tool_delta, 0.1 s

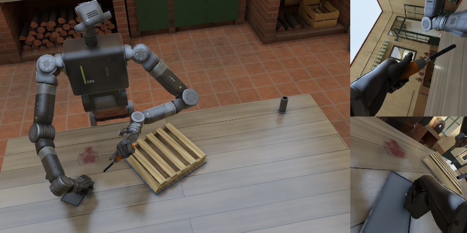R -494 1416 1007, 2 100 4, 52 -5 85, 0, tips 19 40 106, 19 53 107, 7 45 65, -10 42 58, -22 41 52. L -257 1213 1004, 23 55 -80, 59 57 57, 0, tips 65 -96 79, 21 -30 70, 6 -28 60, -11 -27 53, -27 -36 65. Base. Camera 1415, -3 68 73, 100 4 0

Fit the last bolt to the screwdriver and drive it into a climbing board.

R500499491499499506501t500505498i500496498m500500499r500501499l500500499 L500500499500500500500t499500501i500501497m500498499r500499497l500500498 B500500500
